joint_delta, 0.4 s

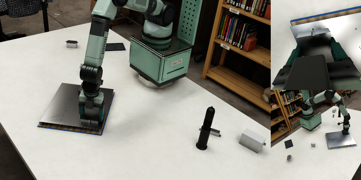R joints -9 59 11 95 -21 28 -11, 487 122 802, 0 0 -100, 71 -71 0, 74. Camera 1040 1032 1687, -54 -62 -57, -78 62 7

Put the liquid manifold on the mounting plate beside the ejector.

R499502499500500498501515
